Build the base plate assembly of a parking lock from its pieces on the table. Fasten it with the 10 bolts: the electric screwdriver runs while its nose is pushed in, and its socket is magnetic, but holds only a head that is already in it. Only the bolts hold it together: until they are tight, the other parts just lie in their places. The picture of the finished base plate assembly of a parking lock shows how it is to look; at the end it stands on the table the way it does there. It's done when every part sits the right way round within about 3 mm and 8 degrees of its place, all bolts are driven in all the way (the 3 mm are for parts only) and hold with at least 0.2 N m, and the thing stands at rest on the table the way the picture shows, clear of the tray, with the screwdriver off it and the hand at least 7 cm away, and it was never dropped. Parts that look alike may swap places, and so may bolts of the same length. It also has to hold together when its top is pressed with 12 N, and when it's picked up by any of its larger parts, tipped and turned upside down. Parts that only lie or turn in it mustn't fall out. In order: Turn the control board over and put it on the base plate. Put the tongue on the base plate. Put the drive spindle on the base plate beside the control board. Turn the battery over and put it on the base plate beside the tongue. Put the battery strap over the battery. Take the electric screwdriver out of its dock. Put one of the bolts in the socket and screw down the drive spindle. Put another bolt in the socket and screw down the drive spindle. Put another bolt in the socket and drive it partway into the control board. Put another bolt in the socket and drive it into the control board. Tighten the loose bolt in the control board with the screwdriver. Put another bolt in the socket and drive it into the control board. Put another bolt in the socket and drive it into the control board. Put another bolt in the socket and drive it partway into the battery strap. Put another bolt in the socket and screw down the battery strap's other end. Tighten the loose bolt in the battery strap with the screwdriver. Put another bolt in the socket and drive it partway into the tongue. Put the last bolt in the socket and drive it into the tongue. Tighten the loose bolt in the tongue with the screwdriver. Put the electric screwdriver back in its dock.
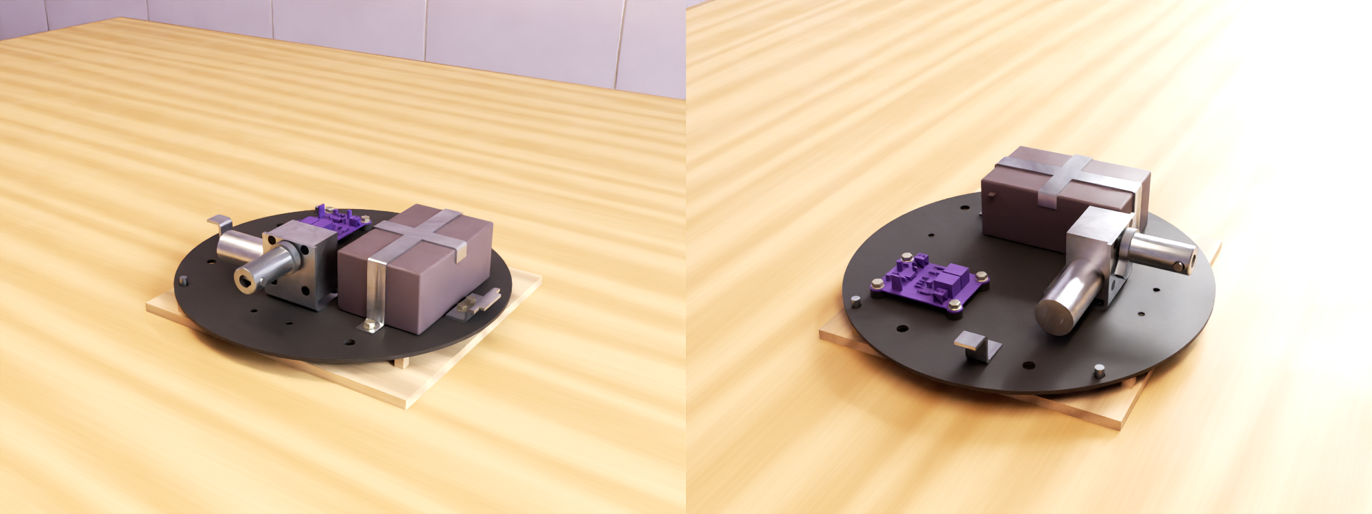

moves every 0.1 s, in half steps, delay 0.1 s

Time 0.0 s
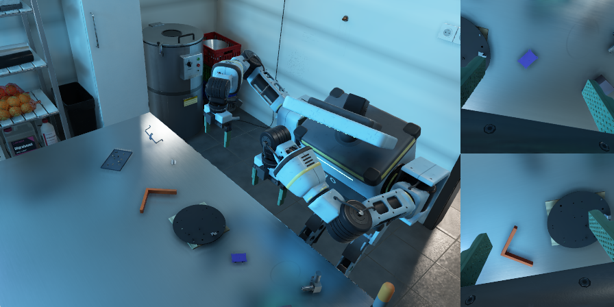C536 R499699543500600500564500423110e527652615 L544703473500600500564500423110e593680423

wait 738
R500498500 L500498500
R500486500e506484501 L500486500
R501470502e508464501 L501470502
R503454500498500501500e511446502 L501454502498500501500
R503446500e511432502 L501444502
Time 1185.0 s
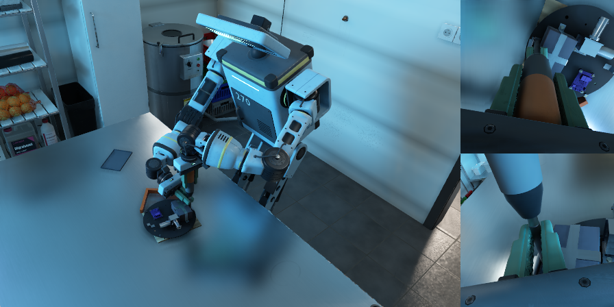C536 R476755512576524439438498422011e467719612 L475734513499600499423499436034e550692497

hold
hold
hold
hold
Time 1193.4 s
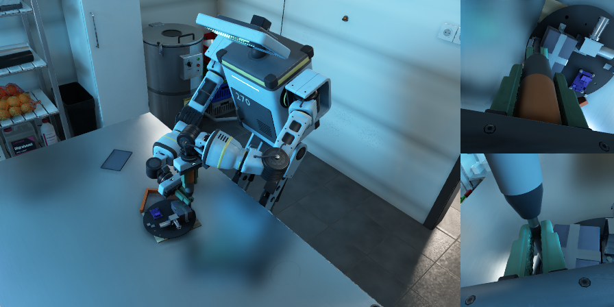C536 R476755512575525439438498422011e466720613 L475734513500600499423499436034e550692497

hold
hold
hold
hold
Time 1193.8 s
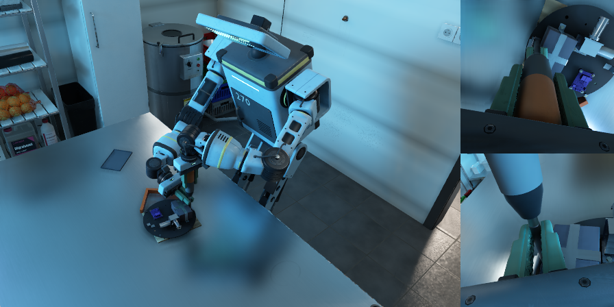C536 R476755512575525439438498422011e466720613 L475734513499600499423499436034e550692497

hold
hold
hold
hold
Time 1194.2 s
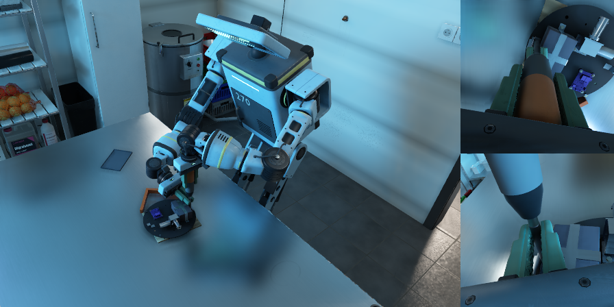C536 R476755512575525439438499422011e466720613 L475734513500600499423499436034e550692497

hold
hold
hold
hold
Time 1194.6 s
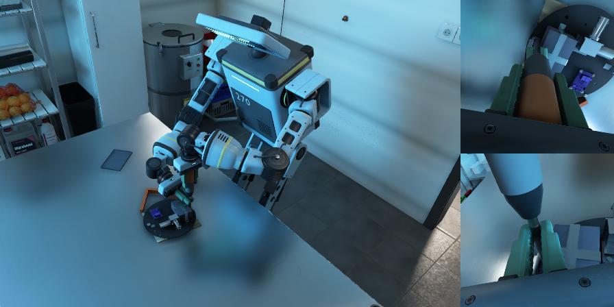C536 R476755512575525439438498422011e466720613 L475734513500600499423499436034e550692497

R500494500
R500496500
hold
R500498500
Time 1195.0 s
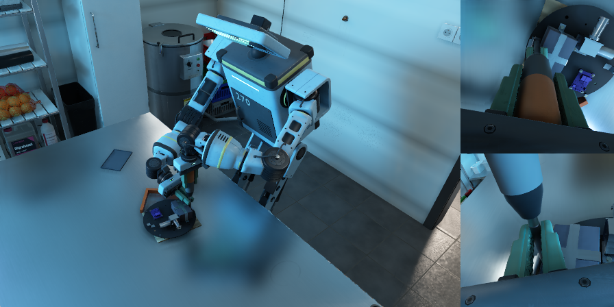C536 R476755512575525439438498422011e466720612 L475734513500600499423499436034e550692497

hold
R500498500499500498514 L500498500
R500498500497500500510
hold
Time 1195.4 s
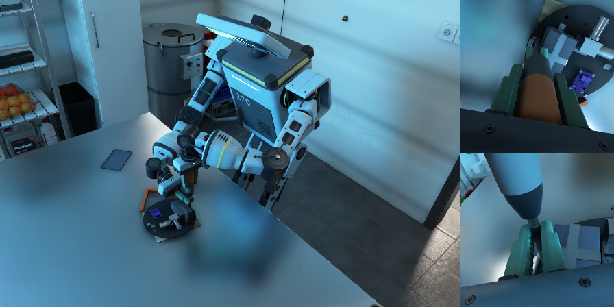C536 R476755512576525440438499422011e466719612 L475734513500600499423499436034e550692497

R500504503500500500500
R498502501
R495500504
R492498506
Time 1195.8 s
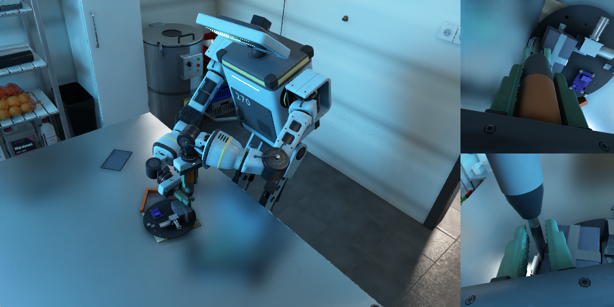C536 R476755512576525439438498422021e466719612 L475734513499600499423499436034e550692497

R484496512
R478492517500502500480
R474492515501508502500
R474496509505514504500
